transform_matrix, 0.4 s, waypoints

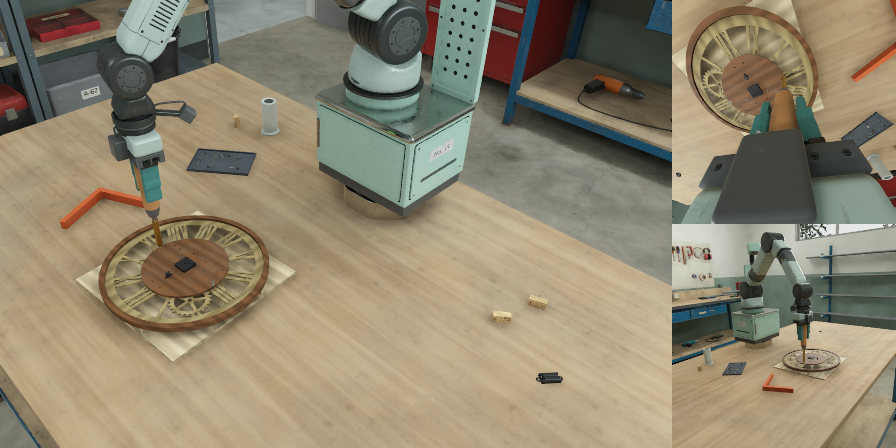R 481 -159 170, 1 0 -100, -18 -98 0, 34. Camera 889 697 791, -57 -54 -62, -70 71 2
matrix: 0.984 -0.176 0.006 0.481 -0.176 -0.984 -0.003 -0.159 0.007 0.001 -1.000 0.170; gripper: 0.034

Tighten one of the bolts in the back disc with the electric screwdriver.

matrix: 0.984 -0.175 0.004 0.480 -0.175 -0.984 0.001 -0.158 0.004 -0.001 -1.000 0.165; gripper: 0.000
